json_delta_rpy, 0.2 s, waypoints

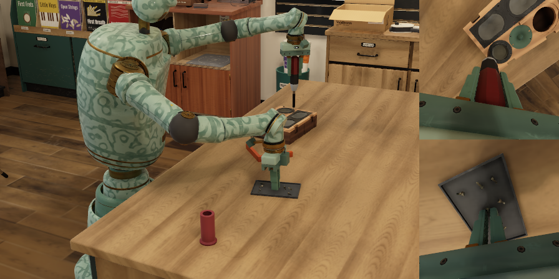R 575 -300 18, 5 -2 -100, 30 95 0, 6. L 638 307 217, 0 0 -100, -98 -18 0, 31. Base. Camera 593 -1972 855, -12 92 -38, 99 12 -3

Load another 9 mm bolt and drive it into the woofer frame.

{"right": {"position": {"x": 0.4, "y": 0.1, "z": -3.7}, "rotation": {"roll": 0.0, "pitch": -0.1, "yaw": 0.0}, "grip": 0.07}, "left": {"position": {"x": -0.7, "y": 0.4, "z": 0.2}, "grip": 0.17}}
